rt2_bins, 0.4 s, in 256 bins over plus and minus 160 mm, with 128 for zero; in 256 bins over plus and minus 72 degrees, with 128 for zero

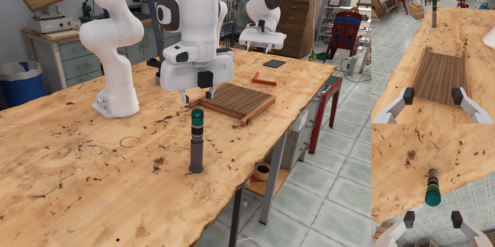R 554 -501 250, 0 0 -100, 50 87 0, 58. L 459 124 230, 15 -85 -50, -98 -17 0, 60. Camera 935 -1072 560, -51 70 -50, 80 59 0

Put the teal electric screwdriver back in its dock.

1 128 128 128 128 128 128 69 128 128 128 128 128 128 65
